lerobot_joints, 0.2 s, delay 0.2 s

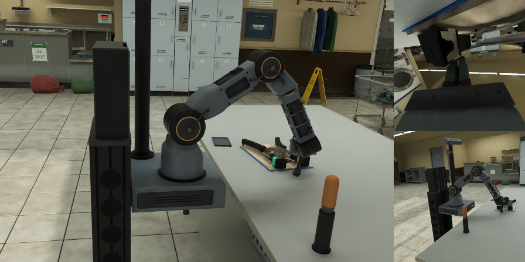R joints -4 48 103 100 60 31, 566 199 73, 30 88 -36, -95 33 0, 4. Torso joints 430. Base. Camera -150 -1150 567, 20 93 -29, 98 -20 5
{"j1.pos": -4.2, "j2.pos": 47.6, "j3.pos": 103.3, "j4.pos": 100.0, "j5.pos": 60.1, "j6.pos": 31.3, "grip.pos": 5, "t1.pos": 430.0, "forward.pos": 0.0, "left.pos": 0.0, "turn_left.pos": 0.0}

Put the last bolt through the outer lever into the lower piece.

{"j1.pos": -1.6, "j2.pos": 54.9, "j3.pos": 101.9, "j4.pos": 107.4, "j5.pos": 76.7, "j6.pos": 22.6, "grip.pos": 0, "t1.pos": 430.0, "forward.pos": 0.0, "left.pos": 0.0, "turn_left.pos": 0.0}
